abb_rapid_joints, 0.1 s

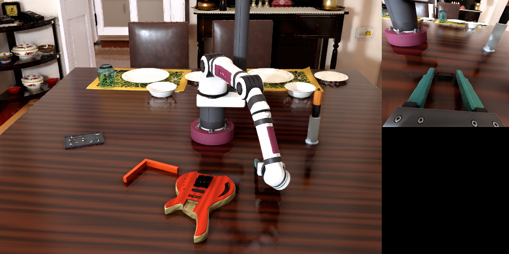R joints -22 82 60 -28 134 -36, 233 185 778, -94 0 -34, 0 100 0, 51. Camera 1430 4 1467, -90 -6 -42, -6 100 -1
MoveAbsJ [-21.9,81.8,60.3,-28.3,133.7,-35.5], vmax, fine, tool0;
g_MoveTo 51.2;

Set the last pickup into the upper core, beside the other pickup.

g_MoveTo 49.1;
